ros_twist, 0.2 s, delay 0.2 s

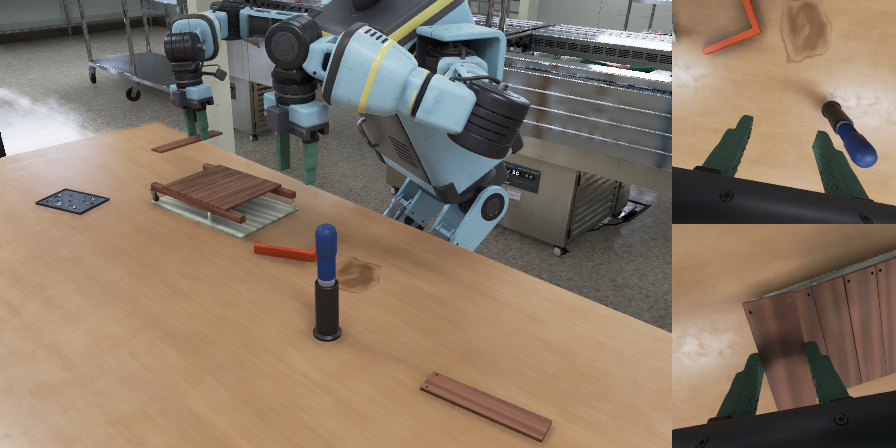R 480 -216 148, -5 8 -100, -38 92 9, 42. L 441 367 251, -1 -6 -100, -27 96 -5, 60. Base. Camera 777 1259 619, -37 -82 -44, -91 42 0

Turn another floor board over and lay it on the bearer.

right_twist: {linear: {x: 0.003, y: -0.006, z: 0.000}, angular: {x: -0.04, y: 0.00, z: 0.00}}
right_gripper: {position: 0.034}
left_twist: {linear: {x: -0.001, y: 0.013, z: 0.000}, angular: {x: 0.01, y: -0.02, z: -0.03}}
left_gripper: {position: 0.060}
cmd_vel: {linear: {x: 0.000, y: 0.000}, angular: {z: 0.00}}
